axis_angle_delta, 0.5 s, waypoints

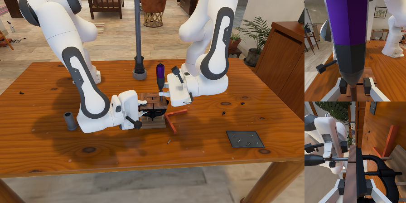R 496 16 133, -35 94 0, 0 0 -100, 34. L 472 95 209, -4 -99 -12, -100 4 3, 30. Camera 1118 3 669, -78 6 -63, 7 100 1

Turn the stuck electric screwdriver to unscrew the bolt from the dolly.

right position: 0.0 0.0 0.0; rotation: -0.71 -0.19 -0.67 0.1; gripper: 0.0
left position: 0.1 -0.1 0.0; rotation: 0.01 0.05 -1.00 34.6
